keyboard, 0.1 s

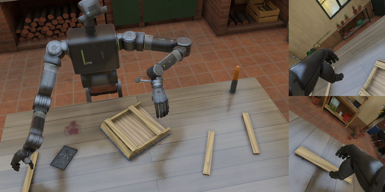R -699 1326 881, 0 100 -3, -100 0 -7, 59, tips 15 10 125, 21 84 125, 4 84 125, -12 85 121, -27 86 109. L 25 1143 1088, 4 97 -25, -16 26 95, 48, tips 15 -16 125, 21 -78 125, 4 -78 126, -13 -79 121, -28 -81 109. Base. Camera 1415, -3 68 73, 100 4 0

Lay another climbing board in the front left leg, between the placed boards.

R> f5
